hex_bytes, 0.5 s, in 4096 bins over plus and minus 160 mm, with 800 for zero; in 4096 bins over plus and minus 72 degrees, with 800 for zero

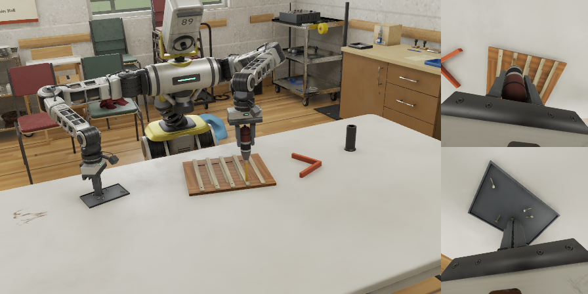R -466 719 1330, 0 100 0, -10 0 -99, 2. L 57 565 1351, 1 100 0, -99 1 -14, 36. Base. Camera 734, -2 39 92, 100 5 0

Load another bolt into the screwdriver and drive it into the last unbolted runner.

800800800800800800FFE800800807800800800FFF800800800
